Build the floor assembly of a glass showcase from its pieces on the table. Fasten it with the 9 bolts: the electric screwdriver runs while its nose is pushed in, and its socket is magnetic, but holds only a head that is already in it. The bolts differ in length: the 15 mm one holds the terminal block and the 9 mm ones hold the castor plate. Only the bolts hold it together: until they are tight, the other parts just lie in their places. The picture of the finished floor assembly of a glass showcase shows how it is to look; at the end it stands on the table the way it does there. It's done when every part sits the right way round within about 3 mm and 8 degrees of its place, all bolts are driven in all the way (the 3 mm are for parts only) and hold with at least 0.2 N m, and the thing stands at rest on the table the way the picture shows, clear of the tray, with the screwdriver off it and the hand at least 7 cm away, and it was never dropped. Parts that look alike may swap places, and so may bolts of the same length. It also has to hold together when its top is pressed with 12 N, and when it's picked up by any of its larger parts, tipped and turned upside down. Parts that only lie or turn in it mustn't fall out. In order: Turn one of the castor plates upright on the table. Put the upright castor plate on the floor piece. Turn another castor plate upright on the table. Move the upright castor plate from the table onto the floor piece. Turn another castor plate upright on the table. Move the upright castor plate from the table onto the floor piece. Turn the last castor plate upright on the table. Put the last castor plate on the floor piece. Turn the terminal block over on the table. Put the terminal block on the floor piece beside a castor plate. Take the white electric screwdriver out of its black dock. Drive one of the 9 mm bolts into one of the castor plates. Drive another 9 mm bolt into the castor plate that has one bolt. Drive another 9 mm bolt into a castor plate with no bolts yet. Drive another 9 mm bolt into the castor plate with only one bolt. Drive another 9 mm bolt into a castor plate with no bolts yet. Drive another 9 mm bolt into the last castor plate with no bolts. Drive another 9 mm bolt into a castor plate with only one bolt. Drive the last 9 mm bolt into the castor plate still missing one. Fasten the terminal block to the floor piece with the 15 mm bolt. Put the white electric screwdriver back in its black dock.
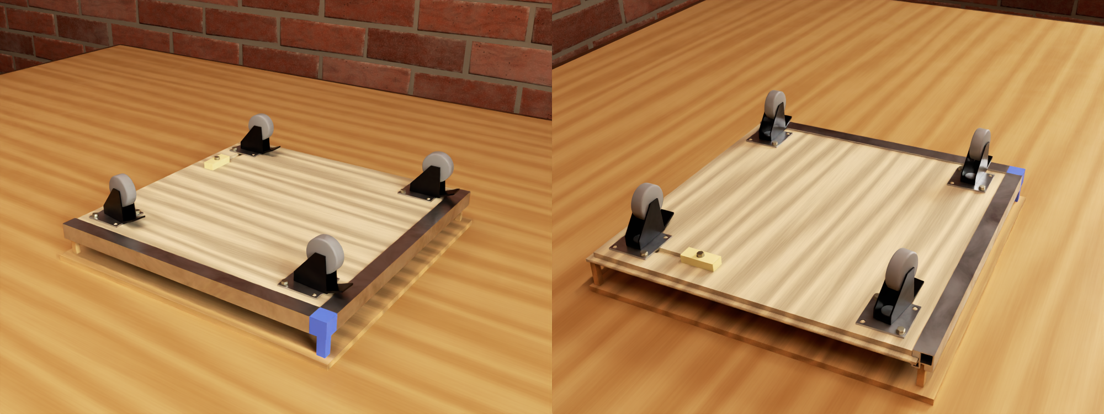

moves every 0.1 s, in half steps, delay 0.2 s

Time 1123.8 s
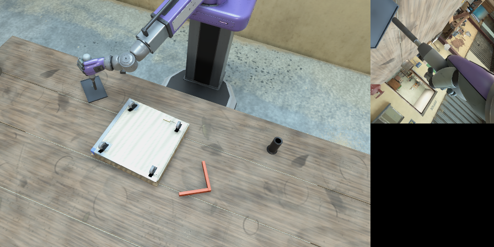C558 R395729474424504565437517424000t535565602i518532574m506529574r491526568l480527569e465711480

R482518527498506496500r500503484
R495506514
hold
hold
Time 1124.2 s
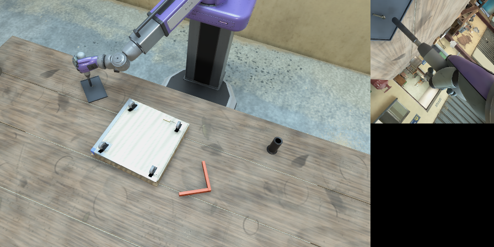C558 R388736482428505569433519428000t535565602i518532574m506529574r492526568l480527569e460715483

hold
hold
hold
hold
hold
hold
Rt499502498
hold
hold
Rt499502499
hold
Rt499502500
hold
hold
Rt499502499
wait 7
Rr499502484
Rl502499482
hold
Rt499501498
hold
hold
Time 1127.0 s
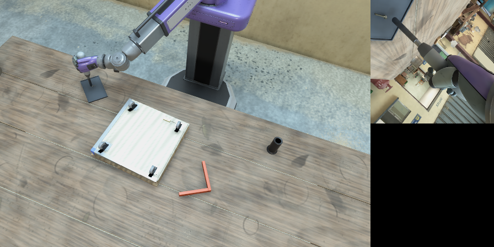C558 R389735482428505569433519428000t535565601i519532574m506529574r492526568l480527569e460714483

hold
Rt499501500r500503484
hold
Rl503500481
Rt499501500
R500498502
R499502506500500500500
R499508512
R499510512t499502500
R499508508
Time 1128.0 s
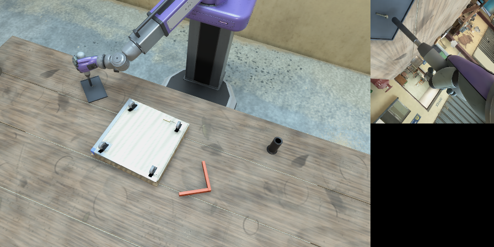C558 R388737483428504569433519428000t536565601i519532574m506529574r492526568l481527569e460716484

R500506504
R502504502
R502504502t498502499
R502502502
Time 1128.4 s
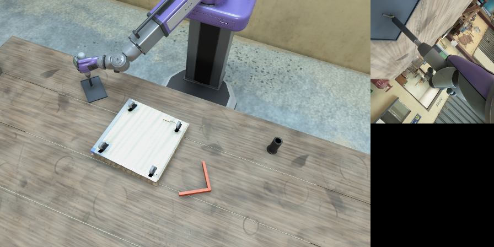C558 R388739484428504569433519429000t536565602i519532574m506529574r492526568l481527569e460717485

R511500509498510498500
R527498518500522500500
R536498523500530500500l502499482
R538500523500530498500
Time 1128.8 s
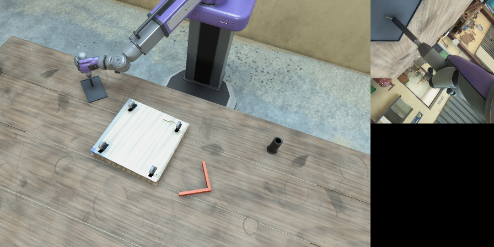C558 R391739486433505574428519434000t535565602i519532574m506529574r492526568l480527569e461718483

R529500516500522498500t499502498
R517498509
R508498503
R504498502
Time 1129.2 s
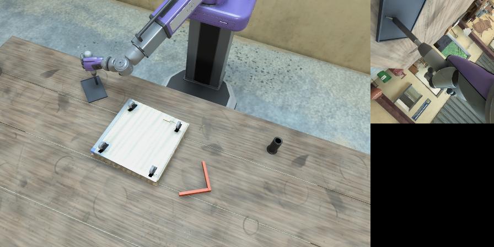C558 R397739490445505583419519445000t535565601i519532574m506529574r492526568l480527569e463718480

R504498500
Rl503500482
R502496500
hold
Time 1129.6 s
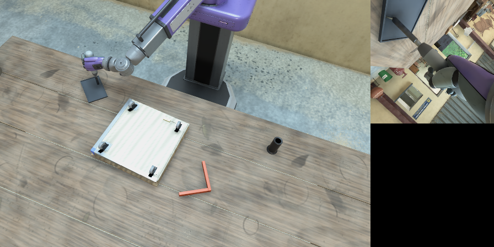C558 R398739490445505584418519446000t535566601i519532574m506529574r492526568l480527569e464718480

R500492502
R500486502
R494488498498506500500t499502500
R489496493498514500500r499502484
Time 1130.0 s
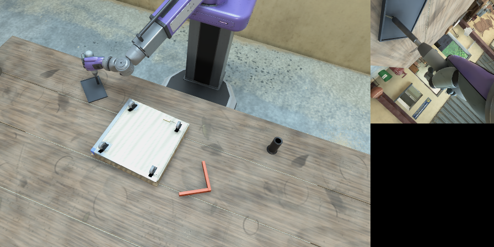C558 R398738490445504584418520446000t535566601i519532574m506529574r492526568l481527569e464717480

R490500495500512500500
Rl502499482
Rt498502499
hold
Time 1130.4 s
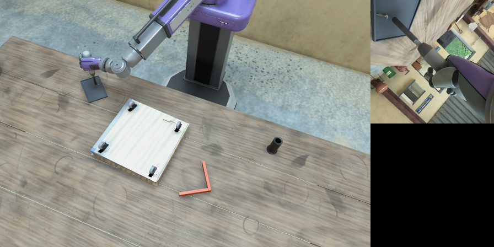C558 R397738489451504587415519452000t536565602i519532575m506529574r491526568l480527569e460717476

R500498500t498502498
hold
Rl502500482
hold
Rr500503484
hold
hold
Rl503500482
hold
hold
Rt499501500
hold
hold
hold
Rl502499482
hold
hold
hold
hold
Rt499502499
Rl502500482
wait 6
Rr499502484
hold
hold
R502500502
R504506504496500500500l503500482
R505508506
R507504507
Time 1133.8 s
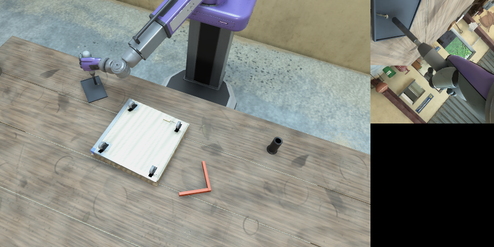C558 R397738490451504587415519451000t535565602i519532575m506529574r491526568l480527569e461718476

R508500505t499502498
R506496504
R506494504l502500482
R506490502
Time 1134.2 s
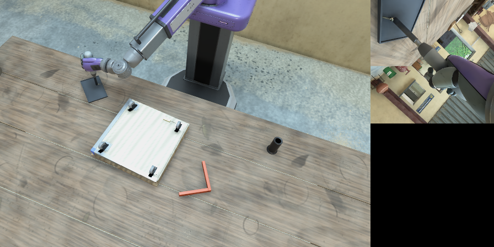C558 R398739490451505587415518451000t535566601i519532574m506529574r491526568l481527569e462718477

R506488502t499501501r500503484
R506488504t499500501
R506490504t499500501
R508492503
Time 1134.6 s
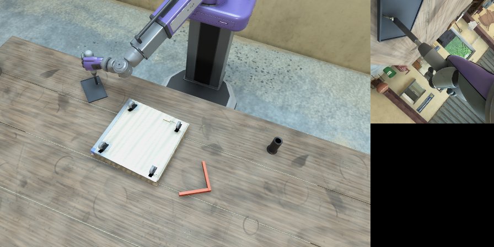C558 R399738491451505587414518451000t535565602i519532575m506529574r492526568l480527569e463717478

R508492503
R508494505
R508494505
R508496505
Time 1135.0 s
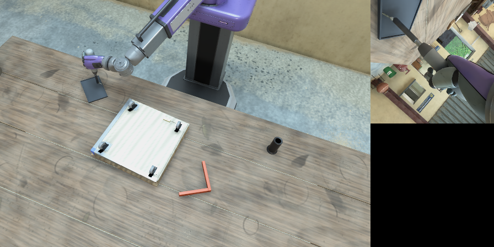C558 R400736491451505587415518451000t536565602i519532574m506529574r492526568l480527569e464715478

R508498505t498501499
hold
R504498502
hold
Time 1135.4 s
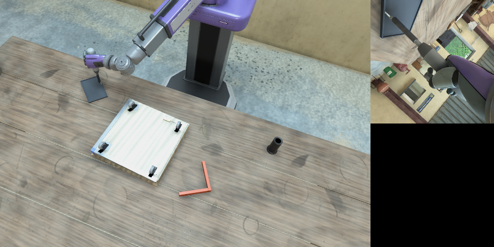C558 R402736492451505587415519451000t535565602i519532574m506529574r492526568l480527569e465715479

hold
Rt498502499
hold
hold
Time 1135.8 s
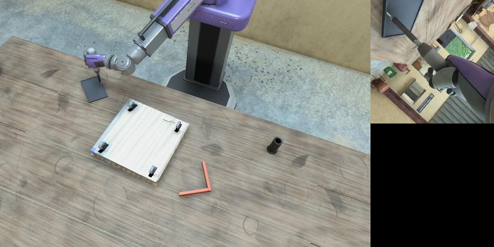C558 R402736492451505587415519451000t535565602i519532574m506529574r492526568l480527569e465715479

Rt498502500
hold
hold
hold
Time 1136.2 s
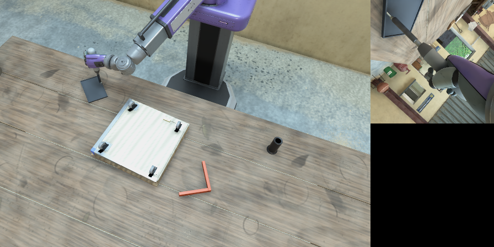C558 R402736492451505587415519451000t535565602i518532574m506529574r492526568l480527569e465715479

Rt497502498
hold
hold
Rt498502499
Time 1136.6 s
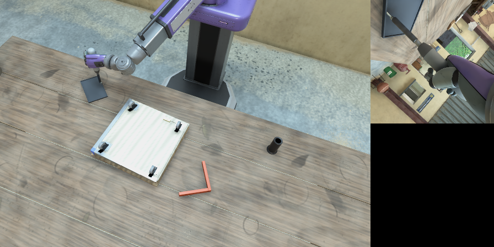C558 R402736492451505587415519451000t534565602i518532574m506529574r492526568l480527569e465715479

hold
hold
hold
hold
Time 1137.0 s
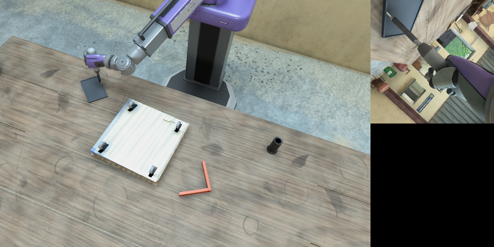C558 R402736492451505587415519451000t534565602i518532574m506529574r492526568l480527569e465715479

hold
hold
hold
Rt499503499
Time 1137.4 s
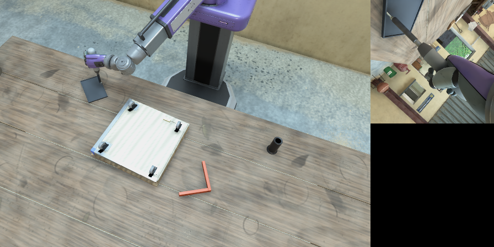C558 R402736492451505587415519451000t534565602i518532574m506529574r492526568l480527569e465715479

hold
hold
hold
hold
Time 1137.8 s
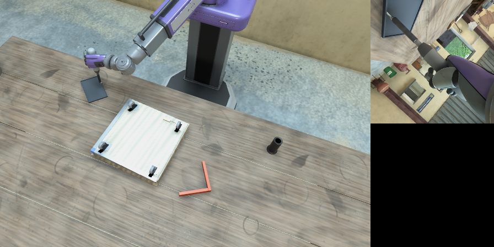C558 R402736492451505587415519451000t535565602i518532575m506529574r492526568l480527569e465715479

hold
Rr499502484
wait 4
R500496500
R500492500
